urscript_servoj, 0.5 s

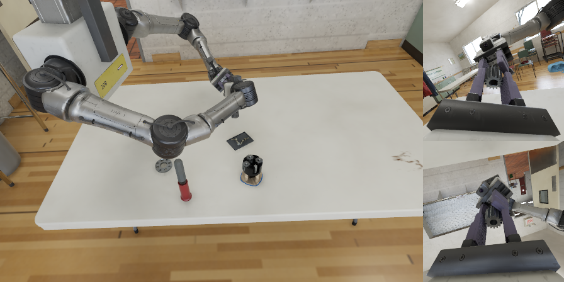R joints 71 7 -82 68 138 -62 104, 502 157 339, -47 81 -36, -87 -48 7, 32. L joints 52 61 -87 108 51 44 -26, 486 186 328, 47 -81 35, -61 -58 -54, 31. Torso joints 439. Base. Camera 669 -725 940, -20 67 -72, 97 23 -6
servoj([1.2479, 0.1245, -1.4332, 1.1943, 2.4048, -1.0738, 1.8143]) # right
rq_move(169) # right
servoj([0.8993, 1.0572, -1.5245, 1.8872, 0.8988, 0.7641, -0.4517]) # left
rq_move(170) # left
set_torso([0.439])
set_base([0.000, 0.000, 0.0000])

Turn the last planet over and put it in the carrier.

servoj([1.2479, 0.1244, -1.4330, 1.1940, 2.4046, -1.0728, 1.8142]) # right
rq_move(201) # right
rq_move(129) # left
set_base([0.000, 0.000, -0.0003])
